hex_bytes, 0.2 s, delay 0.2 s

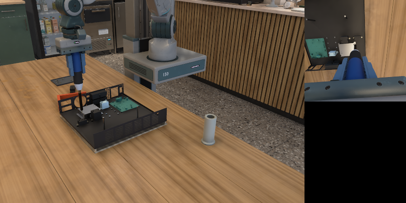R -266 325 925, 0 100 0, -78 -1 -62, 32. Base. Camera 1304, 0 43 90, 100 0 0

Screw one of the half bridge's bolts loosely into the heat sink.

7F27F6876800800800FFE800800800
